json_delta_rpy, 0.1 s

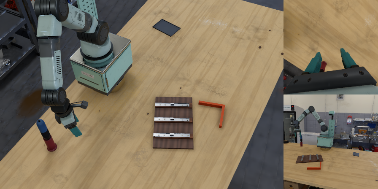R 170 -434 226, 13 13 -98, 74 -67 1, 62. Camera 917 -1001 1465, -37 53 -77, 86 51 -6

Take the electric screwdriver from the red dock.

{"arm": {"position": {"x": -21.5, "y": -8.7, "z": 5.8}, "rotation": {"roll": -0.3, "pitch": 0.9, "yaw": 0.5}}}
